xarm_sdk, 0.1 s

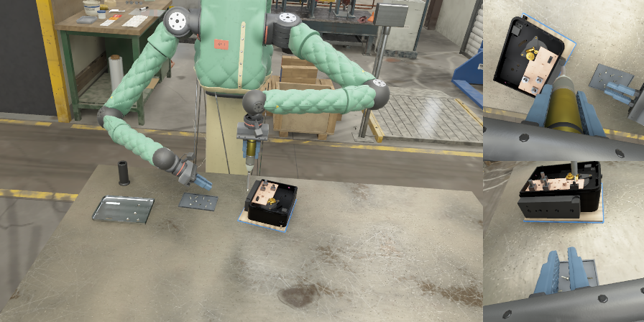R 644 -41 86, 0 84 -54, 100 3 4, 14. L 686 118 268, 0 0 -100, 0 -100 0, 34. Base. Camera 2036 102 1041, -86 -1 -51, -4 100 5
right.set_servo_cartesian([643.7, -41.4, 85.9, 175.4, -57.3, 95.8])
right.set_gripper_position(108)
left.set_servo_cartesian([686.2, 117.9, 268.0, 179.7, 0.3, -0.2])
left.set_gripper_position(261)
base.move(0.0, 0.0, 0.0)

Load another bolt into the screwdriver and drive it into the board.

right.set_servo_cartesian([644.6, -58.0, 72.0, 176.0, -40.4, 96.8])
left.set_servo_cartesian([711.3, 166.5, 268.5, 180.0, 0.1, -0.2])
left.set_gripper_position(8)
